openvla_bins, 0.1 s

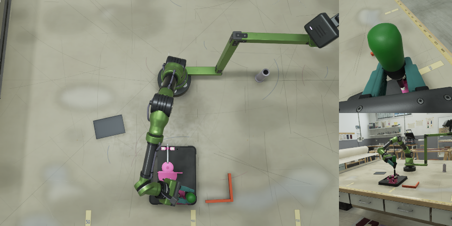R 79 341 1117, 80 31 52, -26 95 -18, 36. Camera 1364, 1 -18 -98

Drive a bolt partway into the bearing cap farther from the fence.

131 128 117 127 129 128 55
